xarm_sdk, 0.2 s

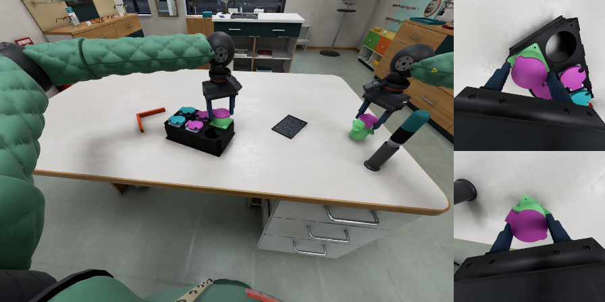R 726 -465 83, -1 0 -100, 89 45 -1, 63. L 670 91 111, 0 0 -100, -48 88 0, 72. Base. Camera 142 7 459, 69 8 -72, 12 -99 0
right.set_servo_cartesian([726.0, -464.6, 82.7, -179.6, -0.4, 116.8])
right.set_gripper_position(485)
left.set_servo_cartesian([670.1, 91.0, 110.6, 179.8, 0.1, -151.2])
left.set_gripper_position(555)
base.move(0.0, 0.0, 0.0)

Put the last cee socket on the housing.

right.set_servo_cartesian([723.3, -451.2, 113.5, -179.6, -0.5, 114.3])
right.set_gripper_position(409)
left.set_servo_cartesian([670.3, 104.7, 137.3, 179.9, 0.1, -151.2])
